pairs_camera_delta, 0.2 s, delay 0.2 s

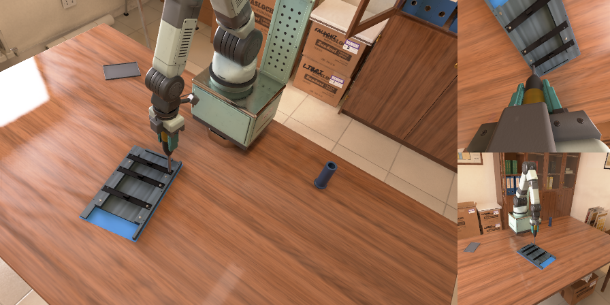R -183 -33 972, -11 62 78, -73 -58 35, 36. Camera 1703, 12 -62 -78

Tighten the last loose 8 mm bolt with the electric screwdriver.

position x=-3 y=-1 z=+2 rotation rx=+0.3 ry=-0.4 rz=+0.4 grip=-36
